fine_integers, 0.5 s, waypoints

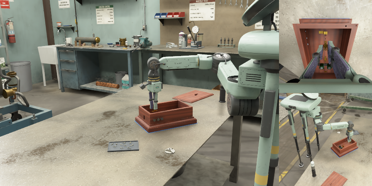R 732 -108 871, -1 -1 -100, 84 -55 0, 13. Base. Camera -36 1133 1359, 55 -79 -27, -82 -57 -3
73152,-10805,87133,27638,14897,-113,1303,0,0,0

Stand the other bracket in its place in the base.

73066,-10845,83272,27634,14901,-59,34,-10,-19,0
